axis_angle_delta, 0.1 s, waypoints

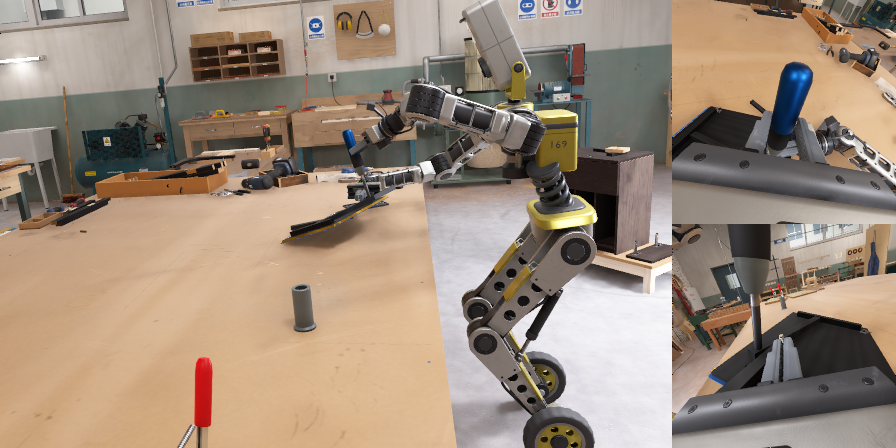R 528 -27 99, 9 100 0, 100 -9 0, 2. L 523 -24 254, 78 -37 -51, -43 -91 0, 34. Base. Camera 317 1846 521, 15 -95 -26, -99 -13 -8

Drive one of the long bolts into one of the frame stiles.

right position: 0.0 0.0 0.0; rotation: 0.38 -0.70 0.60 0.2; gripper: 0.4
left position: -0.1 0.0 0.1; rotation: 0.37 0.78 0.50 0.8; gripper: 0.0
base: 0.0 0.0 0.0
